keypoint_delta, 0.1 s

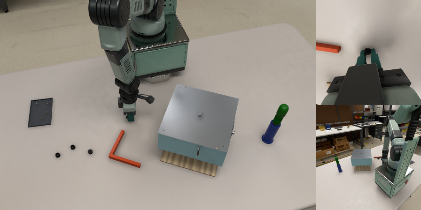R -113 1072 784, -1 100 0, -4 0 100, 19. Camera 1085, 0 78 62, 100 0 0

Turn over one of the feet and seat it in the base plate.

R500501500502500485501499515
